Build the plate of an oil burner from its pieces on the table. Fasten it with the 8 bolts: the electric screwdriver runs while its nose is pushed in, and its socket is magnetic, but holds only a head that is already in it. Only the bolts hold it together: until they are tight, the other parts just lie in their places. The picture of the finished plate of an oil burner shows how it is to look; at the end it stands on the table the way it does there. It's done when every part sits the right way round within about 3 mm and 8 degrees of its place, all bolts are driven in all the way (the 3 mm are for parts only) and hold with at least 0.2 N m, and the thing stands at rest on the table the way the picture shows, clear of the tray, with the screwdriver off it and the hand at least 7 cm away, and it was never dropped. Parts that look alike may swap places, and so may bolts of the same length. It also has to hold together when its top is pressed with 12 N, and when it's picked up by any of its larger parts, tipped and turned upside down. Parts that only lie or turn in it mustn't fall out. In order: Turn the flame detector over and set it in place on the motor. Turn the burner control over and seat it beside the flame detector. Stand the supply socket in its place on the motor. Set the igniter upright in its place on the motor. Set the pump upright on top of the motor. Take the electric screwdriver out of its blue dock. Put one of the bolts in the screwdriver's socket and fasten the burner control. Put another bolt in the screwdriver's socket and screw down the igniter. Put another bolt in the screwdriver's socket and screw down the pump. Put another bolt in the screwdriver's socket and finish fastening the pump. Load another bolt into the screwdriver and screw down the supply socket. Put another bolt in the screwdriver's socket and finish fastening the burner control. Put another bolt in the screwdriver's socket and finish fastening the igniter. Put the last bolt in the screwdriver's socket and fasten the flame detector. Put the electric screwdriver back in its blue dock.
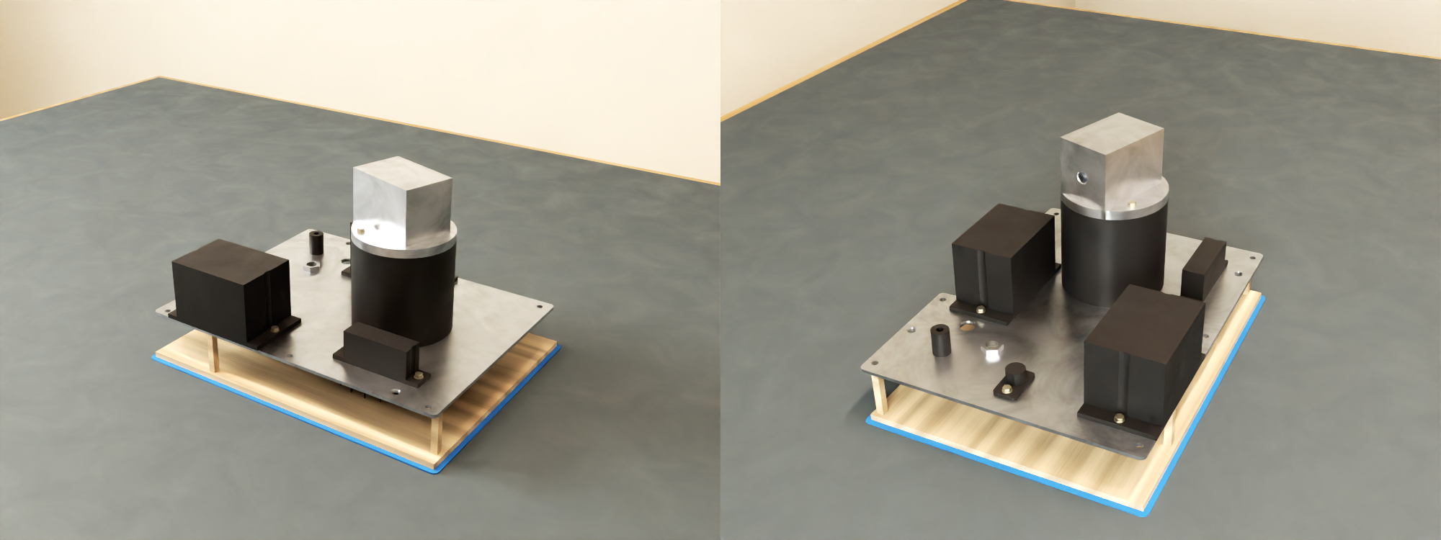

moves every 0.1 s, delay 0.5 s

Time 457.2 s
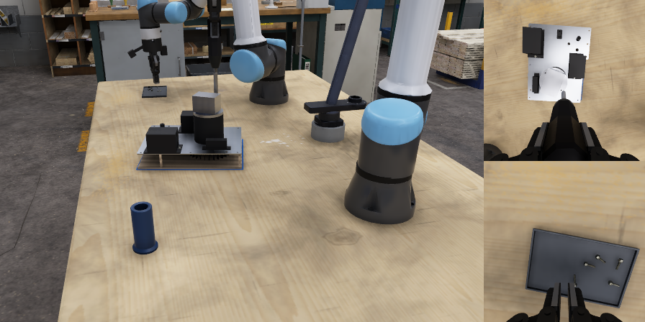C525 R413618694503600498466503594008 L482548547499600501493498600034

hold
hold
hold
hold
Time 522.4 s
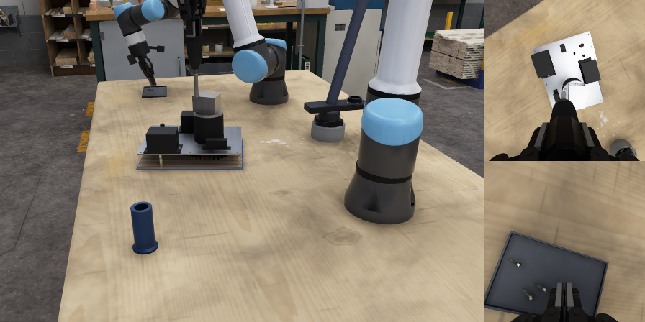C525 R412619688535593490552472419001 L470541533500600501530499595034

R517499454477474497500 L483499548501519501500
R515497454476475498500 L484499546501519500500
R515496452476476498500 L484499547501519500500
R515497453476478498500 L484500546501518500500
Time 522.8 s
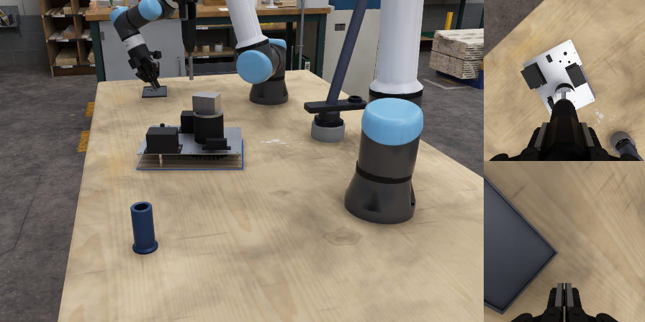C525 R418618670545587480575451455001 L466537546500600501547499588034

R515497454475479498500 L485502545501518500500
R515497455475480498500 L486504542501518501500
R516497455476481498500 L489509535501515501500
R516496455475482499500 L492517527501511500500
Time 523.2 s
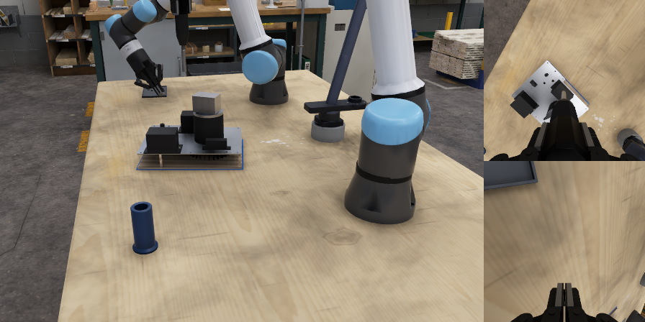C525 R426617647559576472581442512001 L458536569500600501573499568034

R517496455474483499500 L495527517501507500500
R516496454474484498500 L498535508
R515497456476485498500 L500539503
R512498462479488499500 L500538501500500500500
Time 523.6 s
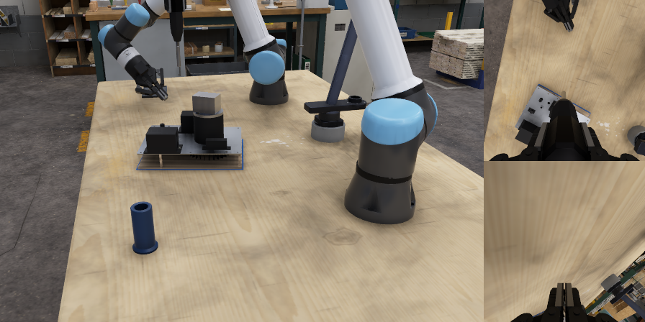C525 R432615629569565468570451551001 L452537587500600501587499548034

R509499468483492499500 L499533500
R506500478488495499500 L499526500
R503500488493497499500 L499517500
R501500495 L499512499
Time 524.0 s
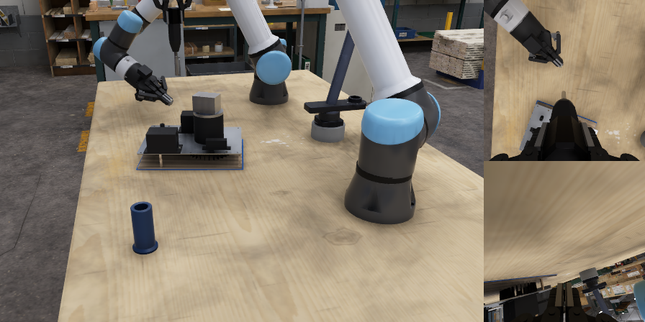C525 R439614609579551466551476582001 L450549595500600502593499538034

L499506499
hold
L500499500
hold
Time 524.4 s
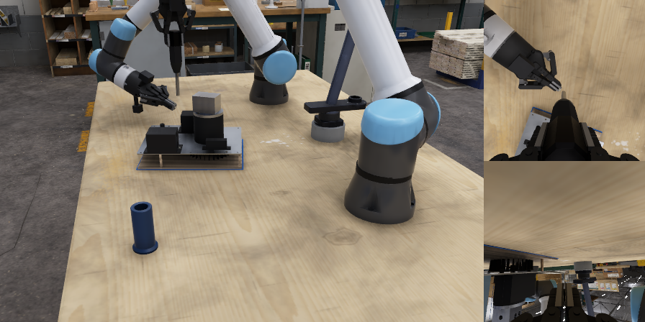C525 R444613596585541466539497592001 L449564596500600502593499538034

hold
hold
hold
hold
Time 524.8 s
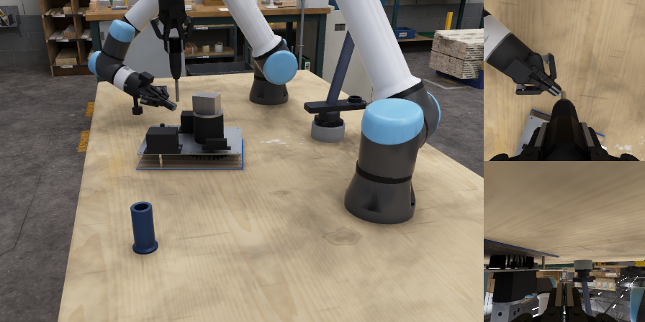C525 R444613594585540466538499593001 L449568595500600502593499538034

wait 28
L499498498
L498499497
L496499495
L496500494
L497500496
hold
L499500499
hold
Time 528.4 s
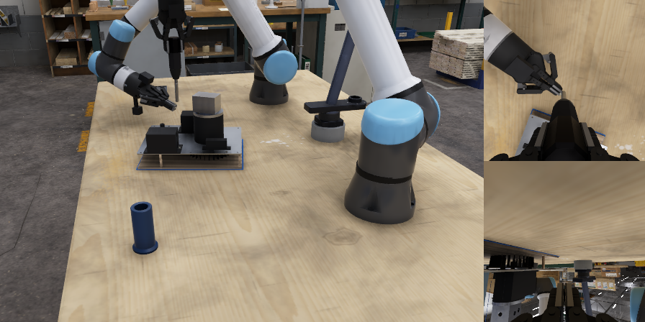C525 R444613594585540466538499593001 L448568595500600502593499538034

hold
hold
hold
hold
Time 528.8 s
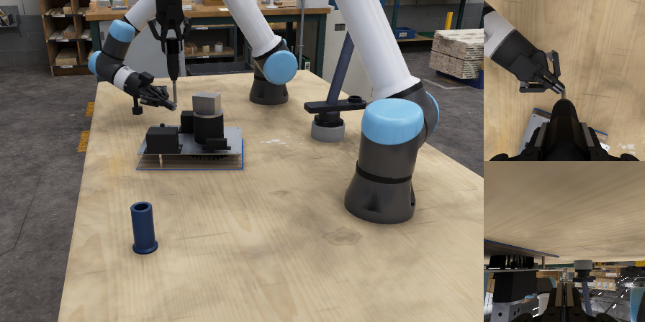C525 R444613594585540466538499593001 L447568593500600502593499538034

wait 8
L500500500
L500501500
hold
hold
hold
hold
hold
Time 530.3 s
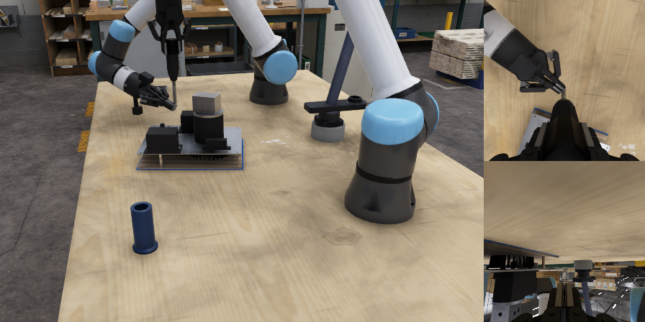C525 R444613594585540466538499593001 L447569593500600502593499538034

hold
L500500500500500501500
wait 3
L500499500
hold
hold
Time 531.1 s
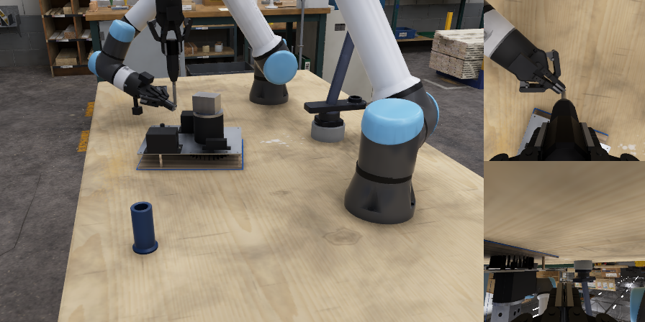C525 R444613594585540466538499593001 L447569593500600502593499538034

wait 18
L500500500500494500500
L500500500500487500500
L500500500500484500500
L500500500500483501500
L500500500500483501500
L500500500500483500500
L500500500500483500500
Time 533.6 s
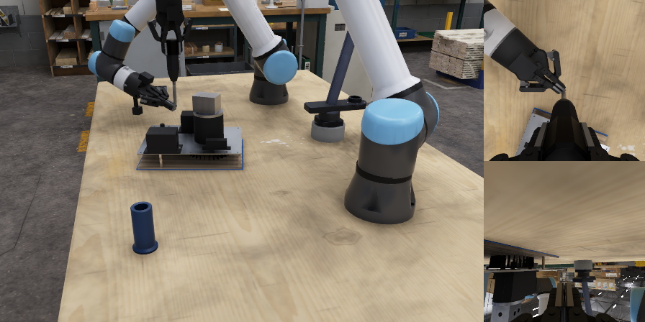C525 R444613594585540466538499593001 L447569593500600502590499544034

L500500500500483500500
L500500500500483501500
L500499500500482501500
L500498500500482500500
